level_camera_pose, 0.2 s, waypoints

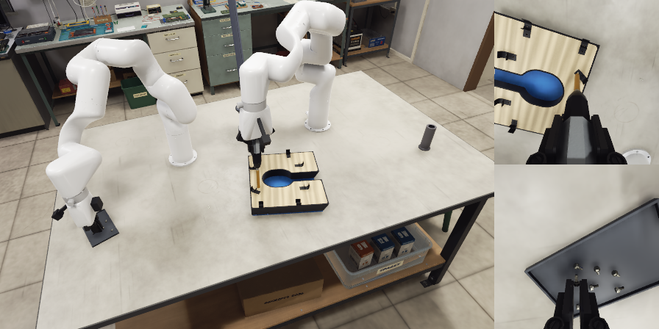R -573 878 758, 5 100 1, -13 0 99, 6. L -7 673 902, 0 100 -1, -95 0 -32, 29. Camera 923, -4 64 77, 100 6 0
R357720439505600501487500599006 L498668476500600499405500468029

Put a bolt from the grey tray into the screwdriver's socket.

R354719444505600502467500594000 L498668476500600498405500468000
